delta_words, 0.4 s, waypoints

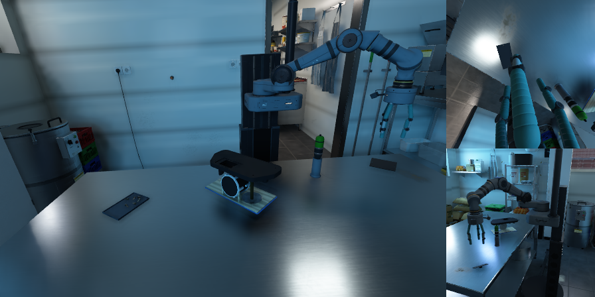R 720 327 905, -2 100 1, -8 1 -100, 83. Base. Camera 512, -2 37 93, 100 5 0

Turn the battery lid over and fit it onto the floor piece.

R right 40 down 73 away 4 cw 2 tipright 1
